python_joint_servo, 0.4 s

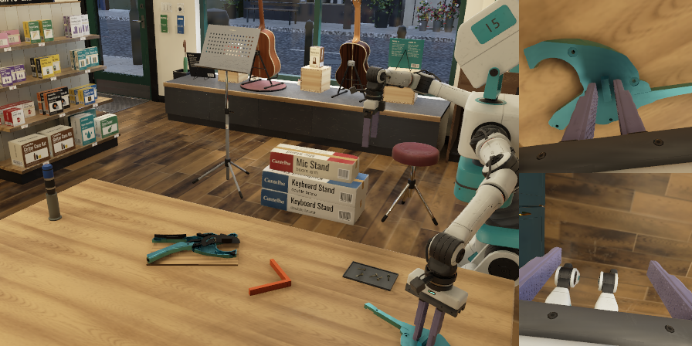R joints 102 19 -84 82 -80 101 -115, 485 -64 244, 0 0 -100, -1 -100 0, 128. L joints 53 103 -97 45 -47 67 1, 120 806 40, 6 -2 -100, 94 -35 6, 24. Torso joints 310. Base. Camera 74 1874 868, 39 -84 -37, -90 -43 1
right.servo_j([1.781, 0.328, -1.462, 1.431, -1.395, 1.770, -2.004])
right.gripper.move(0.128)
left.servo_j([0.928, 1.799, -1.702, 0.788, -0.825, 1.169, 0.026])
left.gripper.move(0.024)
torso.move(0.310)
base.move(0.000, 0.000, 0.000)

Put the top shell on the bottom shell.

left.servo_j([0.929, 1.793, -1.709, 0.780, -0.819, 1.167, 0.021])
